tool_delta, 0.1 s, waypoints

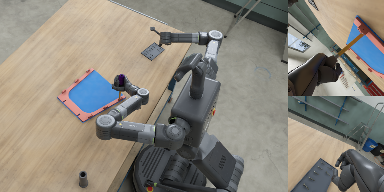R 306 1562 1585, -18 97 15, 53 -3 85, 0, tips 17 36 106, 18 58 108, 7 43 74, -10 40 66, -21 39 60. L -18 1473 1148, -99 10 9, -10 -20 -97, 0, tips 35 -62 103, 20 -35 71, 5 -34 71, -9 -29 68, -21 -28 66. Base. Camera 1631, 10 80 59, 99 -12 0

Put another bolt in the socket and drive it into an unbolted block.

R500499500500500499500t500500500i500500500m500500500r500500500l500500500 L503500500500499500500t499497499i501491486m499489485r498487483l498489482 B500500500
